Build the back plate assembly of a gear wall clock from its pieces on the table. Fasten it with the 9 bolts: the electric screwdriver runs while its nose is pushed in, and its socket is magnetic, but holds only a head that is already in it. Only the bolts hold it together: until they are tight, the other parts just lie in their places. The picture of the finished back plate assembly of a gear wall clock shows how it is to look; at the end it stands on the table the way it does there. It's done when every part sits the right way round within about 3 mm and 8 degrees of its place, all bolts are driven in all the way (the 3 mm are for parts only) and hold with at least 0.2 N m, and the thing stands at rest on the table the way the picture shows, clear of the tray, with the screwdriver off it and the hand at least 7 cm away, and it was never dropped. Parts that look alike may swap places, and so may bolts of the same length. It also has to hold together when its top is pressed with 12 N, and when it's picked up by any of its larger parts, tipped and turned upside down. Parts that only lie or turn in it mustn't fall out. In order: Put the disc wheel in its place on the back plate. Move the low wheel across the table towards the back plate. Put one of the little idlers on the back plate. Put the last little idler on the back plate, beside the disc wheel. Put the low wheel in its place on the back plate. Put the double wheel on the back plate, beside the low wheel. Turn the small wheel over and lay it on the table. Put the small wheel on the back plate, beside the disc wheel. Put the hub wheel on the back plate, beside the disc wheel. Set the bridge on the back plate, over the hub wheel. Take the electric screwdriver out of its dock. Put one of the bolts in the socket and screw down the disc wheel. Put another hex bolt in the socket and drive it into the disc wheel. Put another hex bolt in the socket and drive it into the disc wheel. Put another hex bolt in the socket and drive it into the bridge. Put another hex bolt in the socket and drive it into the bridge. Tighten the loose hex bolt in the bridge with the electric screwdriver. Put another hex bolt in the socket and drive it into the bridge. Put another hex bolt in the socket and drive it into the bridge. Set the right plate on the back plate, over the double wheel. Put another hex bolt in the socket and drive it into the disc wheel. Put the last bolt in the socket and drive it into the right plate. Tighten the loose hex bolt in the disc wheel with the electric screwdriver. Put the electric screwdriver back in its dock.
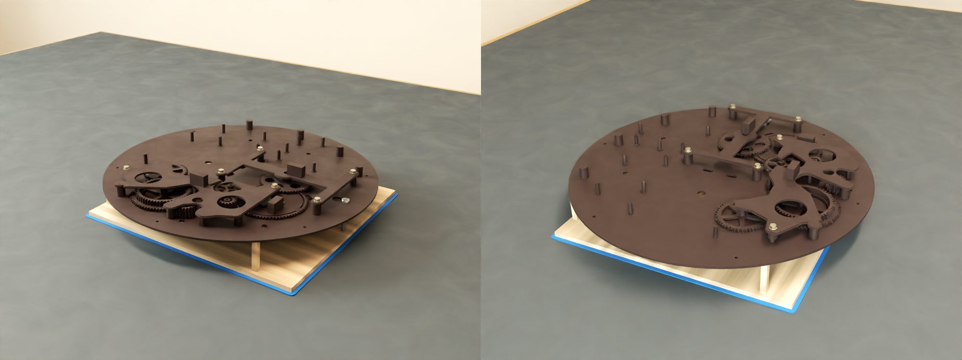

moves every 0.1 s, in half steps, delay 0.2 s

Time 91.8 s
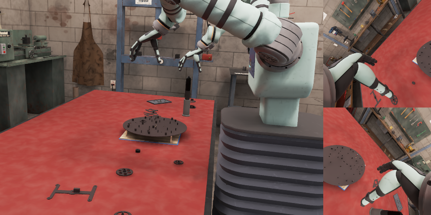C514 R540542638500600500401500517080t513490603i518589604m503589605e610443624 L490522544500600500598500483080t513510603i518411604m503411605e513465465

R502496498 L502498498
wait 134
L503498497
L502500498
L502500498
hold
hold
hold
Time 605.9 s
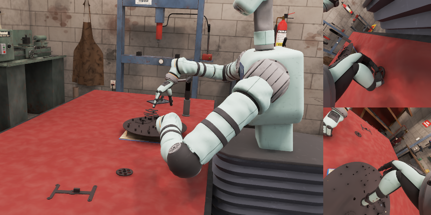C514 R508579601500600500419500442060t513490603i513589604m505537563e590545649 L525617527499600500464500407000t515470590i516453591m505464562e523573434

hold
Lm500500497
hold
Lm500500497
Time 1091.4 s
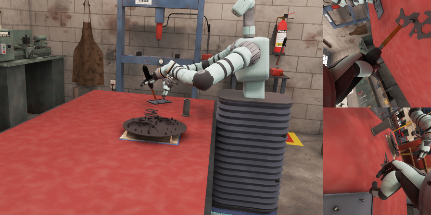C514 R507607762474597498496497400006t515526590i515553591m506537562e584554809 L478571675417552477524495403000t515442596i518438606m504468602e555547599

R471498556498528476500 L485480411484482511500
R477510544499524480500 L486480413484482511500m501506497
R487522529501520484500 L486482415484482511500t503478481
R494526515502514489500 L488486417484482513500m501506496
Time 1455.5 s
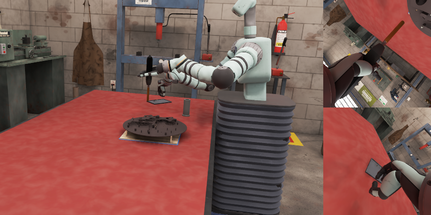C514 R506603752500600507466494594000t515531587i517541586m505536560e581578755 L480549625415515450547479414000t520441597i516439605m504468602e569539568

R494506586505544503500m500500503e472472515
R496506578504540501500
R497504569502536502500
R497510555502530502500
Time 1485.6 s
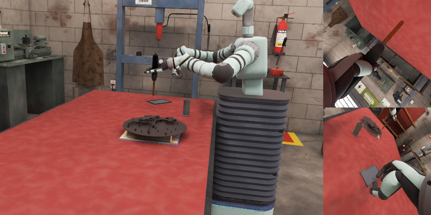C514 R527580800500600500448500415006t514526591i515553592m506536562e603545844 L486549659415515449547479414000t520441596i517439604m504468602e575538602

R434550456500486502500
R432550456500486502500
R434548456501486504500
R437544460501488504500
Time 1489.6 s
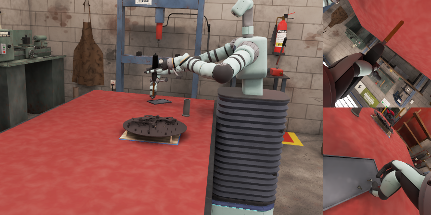C514 R492613779500600500472500404006t514526591i515553592m506536562e566548798 L486549659415515449547479414000t520441596i517439604m504468602e575538601

R512512502500510502500
R508512501
R506510501500502500500
R506504501
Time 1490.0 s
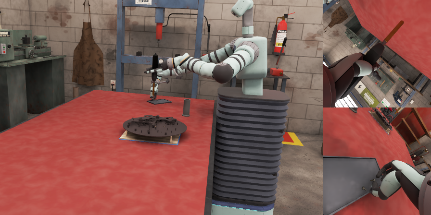C514 R494616779500600501466501406006t514526591i515553592m506536562e570553802 L486549659415515449547479414000t520441596i517439604m504468602e575538601

R506500501
hold
Rt500503500i500497500
R506498501t500504499i500498499
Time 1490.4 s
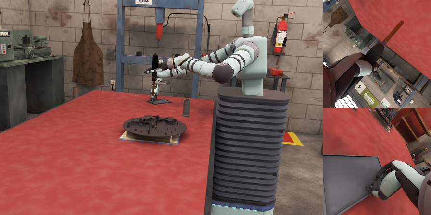C514 R494618779500600501465501406006t514526591i515553592m506536562e570553802 L486549659415515449547479414000t520441596i517439604m504468602e575538601

Rt501506498i501496498m500500498
R505498503t501507497i501495497m500500497
Rt500503499i500497499
Rt500503499i500497499m500500497
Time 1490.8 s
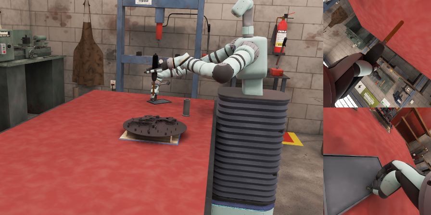C514 R494618779500600501465501406000t515532589i516549590m506536561e570554802 L486549659415515449547479414000t520441596i517439604m504468602e575538601

Rt500502500i500498500m500500497
R504498501t500503499i500497499
Rm500500497
Rt500503499i500497500
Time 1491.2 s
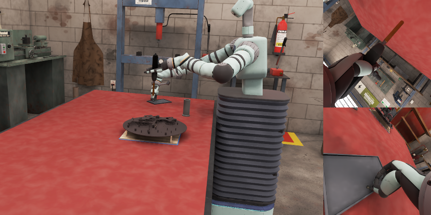C514 R494618779500600501465501406000t515534589i516546589m506536557e570553802 L486549659415515449547479414000t520441596i517439604m504468602e575538601

Rm500500497
Rt501504499
Ri501496498m500501498
Rt501505498
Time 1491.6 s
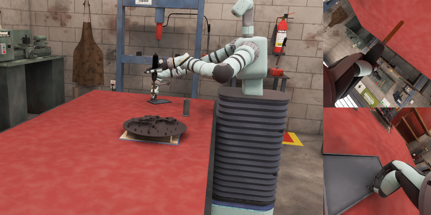C514 R494618779500600501465501406000t515534589i516546590m506536554e569553802 L486549659415515449547479414000t520441596i517439604m504468602e575538601

Ri501496498m500501499
hold
hold
hold
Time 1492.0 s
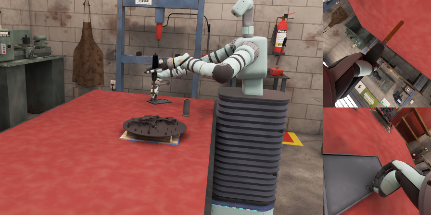C514 R494618779500600501465501406000t515535589i516546590m506537553e569553802 L486549659415515449547479414000t520441596i517439604m504468602e575538601

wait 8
R506494499 L505494505
R506482499500498502500 L506492515
R507472495501494506500 L508494527502502498500
R517474481506486511500 L508502535507506495500
R528482463509476517500 L505512542513510490500
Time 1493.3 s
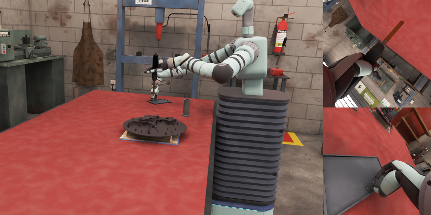C514 R494616779498600501467501406000t515535589i516546591m506537553e571554805 L487549661415516450547479414000t520441596i517439604m504468602e573540603

R540490445510470523500 L501520546516512485500
R548496432508464527500 L500526551518514485500
R552498423507460529500 L501532557518516485500
R552498419505458532500 L501536559519518483500
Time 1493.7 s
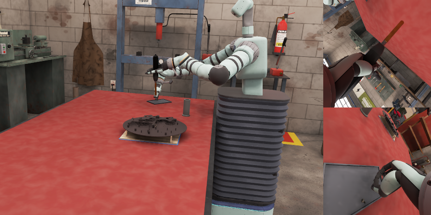C514 R500613769483598507485504401000t515535589i516546591m506537553e579561811 L487553671413527458539484409000t520441597i517439604m504468602e570543607

R550500423503460532500 L502538561519518483500
R548504432501462530500 L502538562519518483500
R545500438497464529500 L502538564519518483500t501488491
R542498445496468525500 L502538564519518483500
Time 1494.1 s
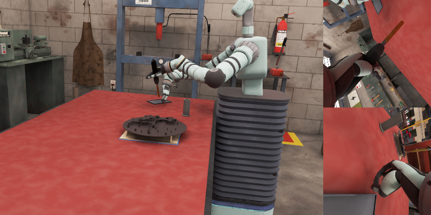C514 R510614752458591502514508401000t515535589i516546591m506537553e586568811 L486563684413542474525493404000t520441597i517439604m504468602e566548612

R534498450495472521500 L500540565519516483500
R528500457493476519500 L498544563519516483500
R523500466494480515500 L499544559518516485500
R520502472496484513500 L500544553518516485500
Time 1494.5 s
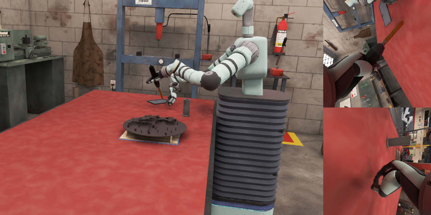C514 R518613739443581488535510407000t515535589i516546591m506537553e590573809 L486573699417556492513505401000t520441597i517439604m504468602e563552619

R514506484495488509500 L505544546516514485500
R507508493497492505500 L510542537513512490500
R504508497 L515536532509508492500
R502506500 L519528527505504495500
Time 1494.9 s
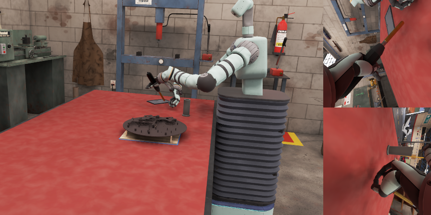C514 R521615734438576478544511411000t515535589i516546591m506537553e592575808 L486584710424564507504515401000t520441597i517439604m504468602e560555625

R502506502 L520522521
R502504502 L519520517
R502502502 L516514514
L511508508
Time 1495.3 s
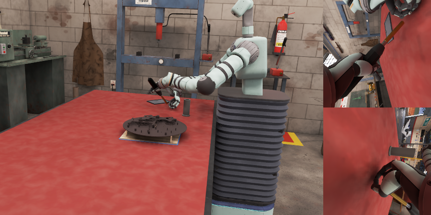C514 R521617733438575478545511411000t515535589i516546591m506537553e593576807 L489591716425566511501518402000t520441597i517439604m504468602e562560628

R502498500
L504498501
hold
hold
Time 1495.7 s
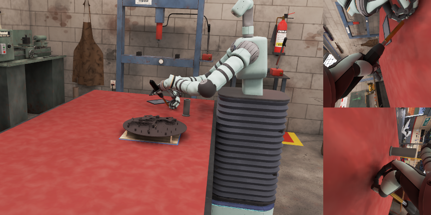C514 R521617734438576478545511411000t515535589i516546591m506537553e593576807 L491594718425565511501518402000t520441597i517439604m504468602e563562629

R502498500500500502500
hold
hold
hold
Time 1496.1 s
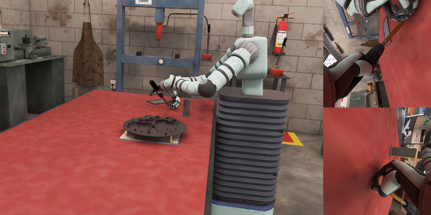C514 R521617734438575478545511411000t515535589i516546591m506537553e593576807 L491594718425565511501518402000t520441597i517439604m504468602e563562629

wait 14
Rt500504498
hold
hold
hold
hold
hold
hold
hold
hold
hold
hold
hold
hold
L506500499
L510506496
L510506498
L506502501
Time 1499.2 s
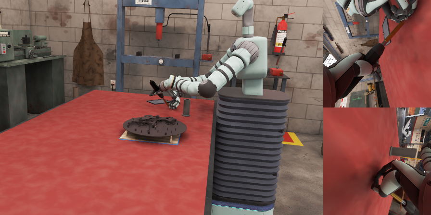C514 R521617734438575478545511411000t515535589i516546591m506537553e593576807 L492595717425566511501518402000t520441597i517439604m504468602e564563629

hold
L504496501
hold
hold
hold
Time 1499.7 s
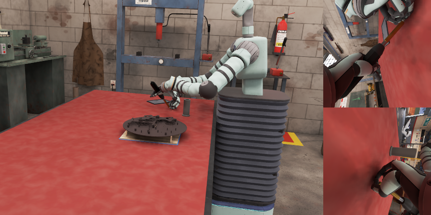C514 R521617734438575478545511411000t515535589i516546591m506537553e593576807 L492596717425566511501518402000t520441596i516439604m504468602e564564629

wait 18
Li499513497
hold
hold
Rt501506497i501493496
Rt502510494i502490493m500500501
Rt502511493i502489493
hold
hold
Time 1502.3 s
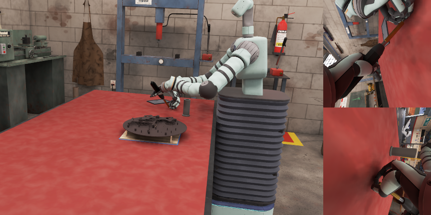C514 R521618734438575478545511411000t515535589i516546590m506537553e593576807 L492596717425566511501518402000t519441596i515439605m504468602e564564629

Rm500500499
hold
hold
hold
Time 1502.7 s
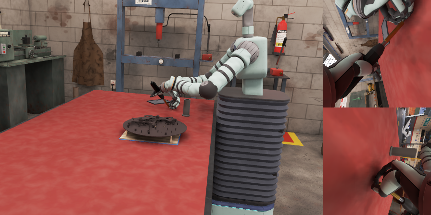C514 R521617733438575478545511411000t515535589i516546591m506537552e593576807 L492596717425565511501518402000t519441596i515439605m504468602e564564629

Li501513497
hold
L504498499
hold
L506498501
L507498503
L507498503
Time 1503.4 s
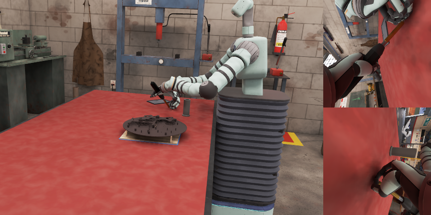C514 R521617733438575478545511411000t515535589i516546591m506537552e593576807 L493596717425565511501518402000t520441596i516439605m504468602e565564629

L506498501
L506500501
L507500503
Ri502489493 L507502505
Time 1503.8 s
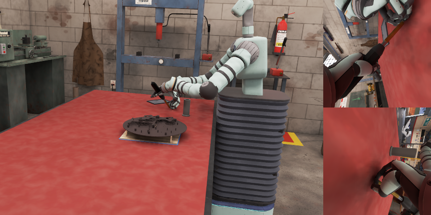C514 R521617733438575478545511411000t516535589i516546590m506537552e593576807 L493597717425566511501519402000t519441596i516439605m504468602e565565629

Rt500512493 L507504505
L507504505
L509502507
L509502507
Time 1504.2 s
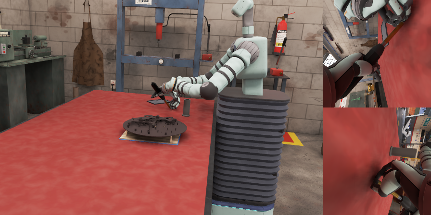C514 R521617734438575478545511411000t516535590i516546591m506537552e593576807 L494597718426566512501519402000t519441596i516439605m504468602e565565629

L507500507
R500498500i502488492 L507500505
L507498505
L507498505
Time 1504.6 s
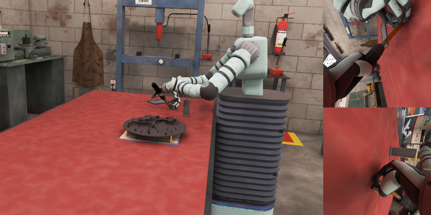C514 R521617734438575478545511411000t515535589i516545590m506537552e593576807 L495598719426566512501519402000t519441596i516439605m504468602e565566630

Ri502489493 L507498503
L507498503m500501499
hold
hold
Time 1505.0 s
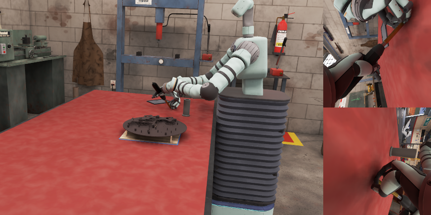C514 R521618734438575478545511411000t515535589i516545590m506537552e593576807 L495598719426566512501519402000t519441596i516439605m504468602e566566630

hold
hold
hold
hold
